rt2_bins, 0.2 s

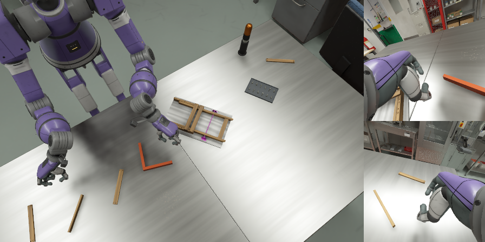R 480 -334 90, 33 -9 -94, -25 -97 0, 16, tips 17 25 106, 17 69 108, 6 44 74, -10 41 66. L 582 137 73, 26 -9 -96, -81 -56 -17, 15, tips 17 -26 106, 17 -68 108, 6 -43 75, -10 -40 66. Base. Camera 973 -21 1100, -39 23 -89, 55 83 -3

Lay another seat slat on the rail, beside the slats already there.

0 128 128 128 128 128 128 212 128 128 128 128 128 128 128 128 128 128 128 128 128 128 128 128 128 128 214 128 128 128 128 128 128 128 128 128 128 128 128 140 101 128
